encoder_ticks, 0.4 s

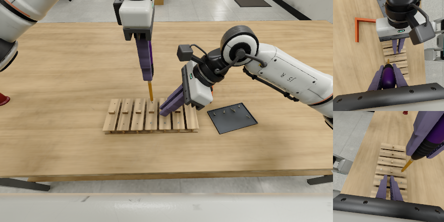R joints 65 35 -63 115 -94 76 -17, 398 6 57, 0 56 -83, 100 0 0, 11. L joints 93 15 -66 88 92 -115 -16, 449 51 170, 1 1 -100, -100 0 -1, 31. Torso joints 215. Base. Camera 142 0 414, 58 0 -82, 0 -100 0
2788,2446,1336,3352,979,2916,1854,11,3108,2223,1292,3050,3094,742,1863,31,215,0,0,2048

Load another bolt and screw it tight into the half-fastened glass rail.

2788,2446,1334,3351,978,2917,1854,11,3103,2224,1289,3054,3091,746,1864,0,215,0,0,2048
